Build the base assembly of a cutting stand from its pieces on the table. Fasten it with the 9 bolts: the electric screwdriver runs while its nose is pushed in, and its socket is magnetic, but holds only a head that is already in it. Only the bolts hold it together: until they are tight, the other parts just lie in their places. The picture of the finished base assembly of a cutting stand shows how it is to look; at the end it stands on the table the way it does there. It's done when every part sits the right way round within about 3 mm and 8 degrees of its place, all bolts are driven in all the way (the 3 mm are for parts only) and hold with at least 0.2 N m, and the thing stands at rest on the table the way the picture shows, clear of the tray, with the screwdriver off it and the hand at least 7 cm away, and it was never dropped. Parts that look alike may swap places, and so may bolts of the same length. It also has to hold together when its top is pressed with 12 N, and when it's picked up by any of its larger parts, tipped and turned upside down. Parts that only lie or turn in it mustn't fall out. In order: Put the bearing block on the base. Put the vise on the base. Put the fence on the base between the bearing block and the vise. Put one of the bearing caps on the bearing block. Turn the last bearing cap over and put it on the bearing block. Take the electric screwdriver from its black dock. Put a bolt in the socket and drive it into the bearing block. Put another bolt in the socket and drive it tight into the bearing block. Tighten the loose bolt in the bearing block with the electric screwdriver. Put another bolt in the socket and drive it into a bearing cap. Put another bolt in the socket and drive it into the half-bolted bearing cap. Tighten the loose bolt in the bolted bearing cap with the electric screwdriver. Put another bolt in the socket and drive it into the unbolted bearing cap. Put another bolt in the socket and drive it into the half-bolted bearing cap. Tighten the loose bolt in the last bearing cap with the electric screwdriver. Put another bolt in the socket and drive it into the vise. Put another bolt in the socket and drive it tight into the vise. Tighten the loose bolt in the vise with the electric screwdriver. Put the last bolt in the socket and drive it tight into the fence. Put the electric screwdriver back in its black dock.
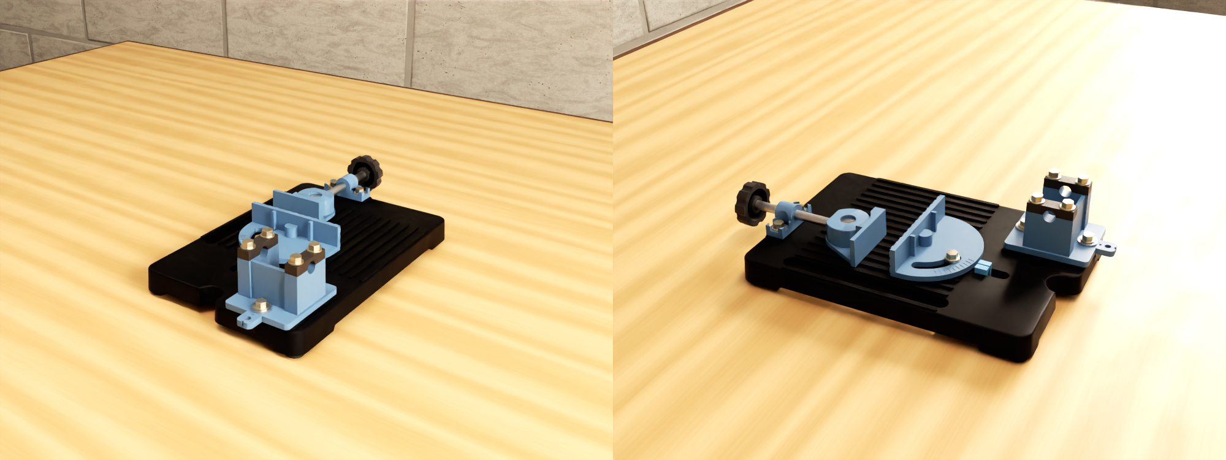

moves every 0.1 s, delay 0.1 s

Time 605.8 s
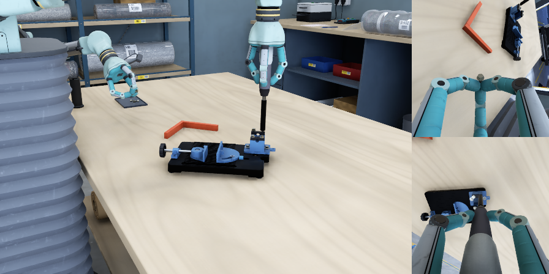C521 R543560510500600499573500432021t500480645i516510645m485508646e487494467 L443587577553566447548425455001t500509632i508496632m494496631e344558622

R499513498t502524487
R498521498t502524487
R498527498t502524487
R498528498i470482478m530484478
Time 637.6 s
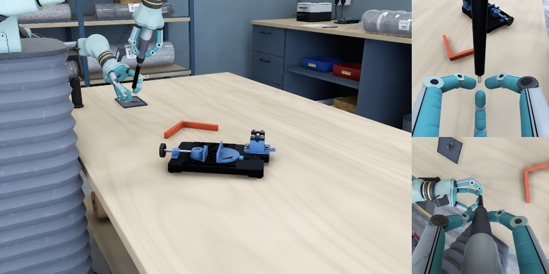C521 R455546564471591529534538414021t500481645i515511645m485508645e484491477 L443587577557560444461460417017t500517633i514492632m486492632e341553625

R509490479499497497500t501524487 L490488508t500496497i495503497m505503497
R512497468498495495500t501524487 L487485514501499501500t500493496i492505495m508505495
R515501456497493493500t501524487 L487487518502498504500t500492496i490505494m510506494
R519503447496492491500t501524487 L489492524502495510500i492504495
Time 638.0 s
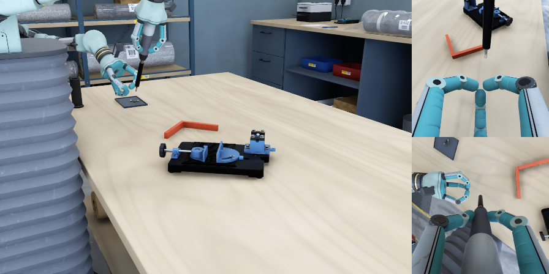C521 R459545556474593527539536415021t500481645i515511645m485508645e485489472 L440584581557561445462460417005t500512630i509495629m491495629e338550627

R520503442495491490500t501524487 L492497533503491517500t500496499i495503498
R521504440495491491500t501524487 L494501544505486523500t500504504i505497505m495496505
R521504440494491491500t501524487 L495504552508482527500
R521505441494490491500t501524487 L495505557510479529500t500504503
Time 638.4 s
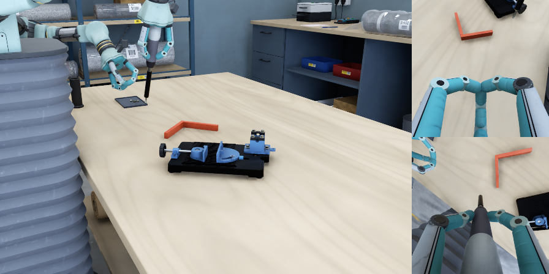C521 R467547536482596519552526418021t500481646i515511645m485508645e487485456 L437584594548575455482458411003t500510631i508496630m492496630e338542630

R521505441494490491500t501524487 L494506559511476529500
R521505441494490492500t501524487 L494506559512475528500
R521504440494491492500t501524487e491491458 L494506559514474526500
R521503442493491492500t501524487 L495506559516473525500
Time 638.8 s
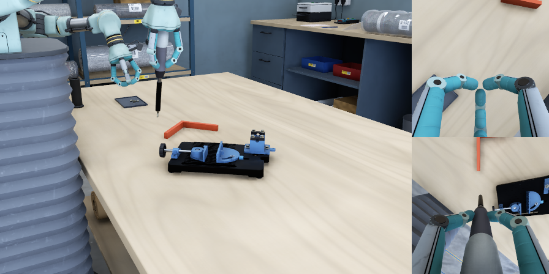C521 R476550512492599510565513425021t500481646i515511645m485508645e485481436 L434587620525595480528474408010t500513633i512494633m489493633e349534634

R519502446493491492500t501524487 L495507558518473523500
R516504456494492494500t501524487m529485480 L495507556518474520500
R512507467496494496500t501524487 L495507551518476517500
R507514479497496497500t501524487 L496511541515481513500
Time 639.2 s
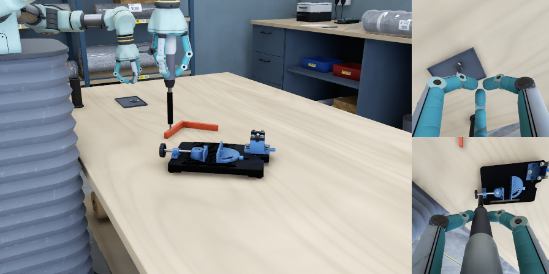C521 R482552496499600503572503431021t500481646i515511645m485508645e482480426 L432590639504600502557500418010t500513633i512494633m489493633e357530635

R502522489t501524487 L497517528511487509500
R499525496t501524487 L498525515507493505500e517507495
R499519499t501524487 L499531506
R499511499t501524487 L500529501502499501500
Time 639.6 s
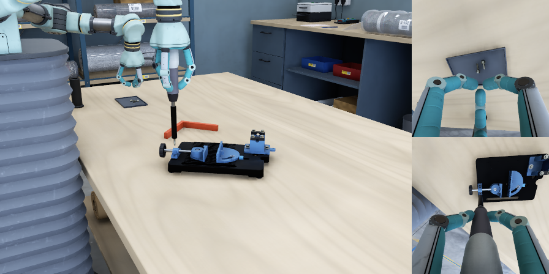C521 R484560492501600501574500432021t500480646i515511645m485508645e482483422 L431597649491599514569516429010t500513633i512494633m489493633e365530634

R499506499t501524487 L499522499
R499504499t501524487 L500511499
R499503499t501524487 L499504499
R499502500t501524487
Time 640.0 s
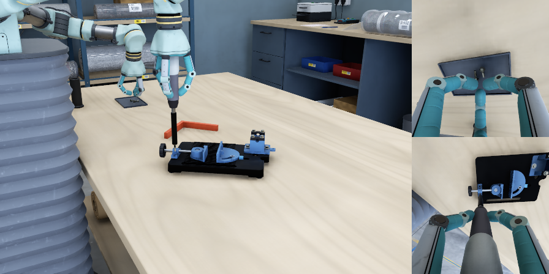C521 R484563492501600501574500432021t500480646i515511645m485508645e482486423 L431605649491598515569518430010t500513633i512494633m489493633e367534632

R499501500t501524487
R499500499t501524487
R499499499t501524487
Rt501524487
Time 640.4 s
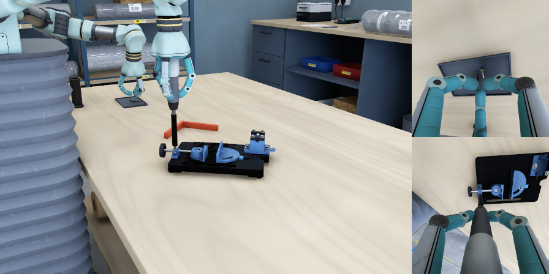C521 R484564492501600501574500432021t500480646i515511645m485508645e483486423 L431605649491598515569518430010t500513633i512494633m489493633e367534632

Rt501524487
Rt501524487
Rt501524487i470479476
Rt501524487
Rt501524487m528485480
Rt501524487
Rt501524487
Rt501524487
Rt501524487
Rt501524487
Rt501524487
Rt501524487
Rt501524487
Rt501524487
Rt501524487
Rt501524487
Rt501524487
Rt501524487i470478476
Rt501524487
Rt501524487
Rt501524487
Rt501524487
Rt501524487
R498499499t501524487
R498501499t501524487
R498502499t501524487
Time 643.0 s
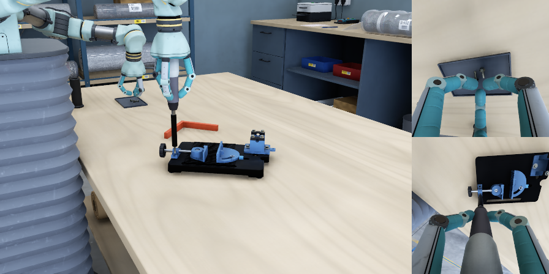C521 R483564492501600501574500432021t500480646i515511645m485507645e483486423 L431605649491598515569518429010t500513633i512494633m489493633e367534632

Rt501524487
R499501499t501524487
R499501499t501524487
R499501499t501524487
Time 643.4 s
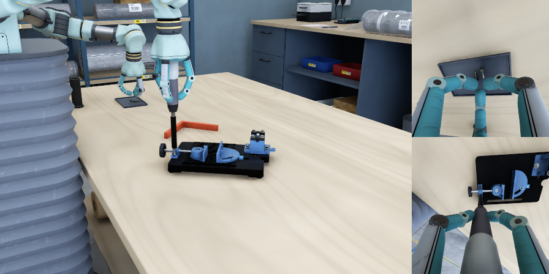C521 R483566492501600501574500432021t500480646i515511645m485507645e483487423 L431605649491598515569518429010t500513633i512494633m489493633e367534632

R499500499t501524487
R499500499t501524487
Rt501524487
Rt501524487
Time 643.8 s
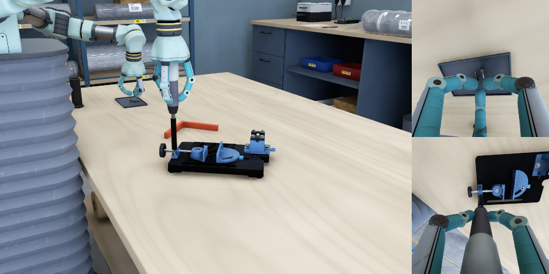C521 R483567492501600501574500432021t500480646i515511645m485507645e483488423 L431605649491598515569518429010t500513633i512494633m489493633e367534632

Rt501524487
Rt501524487
Rt501524487
Rt501524487
Rt501524487m528486481
Rt501524487
Rt501524487
Rt501524487
Rt501524487
Rt501524487
Rt501524487
Rt501524487
Rt501524487
Rt501524487
Rt501524487i470478475
Rt501524487
Rt501524487
Rt501524487
Rt501524487
Rt501524487
Rt501524487
Rt501524487
Rt501524487
Rt501524487
Rt501524487
Rt501524487m527486481
Rt501524487 L499500499
R499499499t501524487 L499504499500500499500
R499500499t501524487 L498509499
R499501499t501524487 L498513499
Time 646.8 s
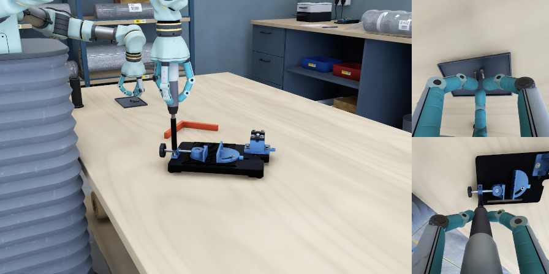C521 R483567492501600501574500432021t500480646i515511645m485507645e483488423 L431606649491598515569517429010t500513633i512494633m489493633e367535632

R499502500t501524487 L498515499
R499502500t501524487 L499514499
R499502499t501524487 L499510499t500495500i496502500m505503500
R500501499t501524487 L499506499
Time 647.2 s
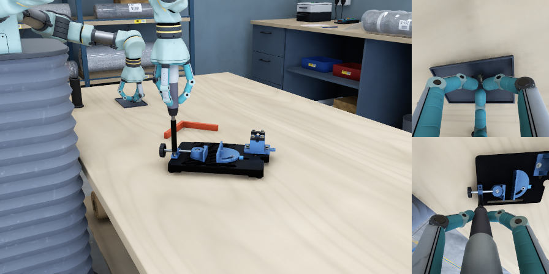C521 R483568492501600501574500432021t500480646i515511645m485507645e483489424 L430611649491598515569517430010t500513633i512494633m489493633e367537631

R499500499t501524487 Lt500495500i495502500
R499500499t501524487 Lt500495500i495502500m505503499
R499500499t501524487 Lt500498498i497502497m503502497
Rt501524486 L499499500500499500500t500495496i494505494m507504494
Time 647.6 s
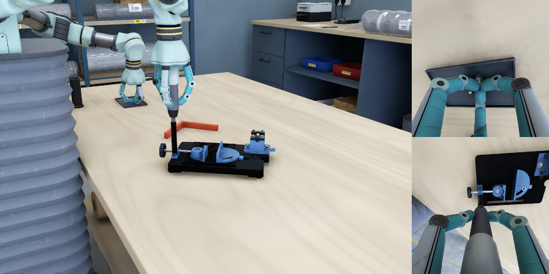C521 R483569492501600501574500432021t500480646i515511645m485507645e483489424 L431613649492598515569517430002t500509633i508494633m492496634e367538631

R500499500t501524486 Lt500493493i491507490m510506490
Rt501524486 Lm509506492
Rt501524487
Rt501524487 Li491507492m508505494
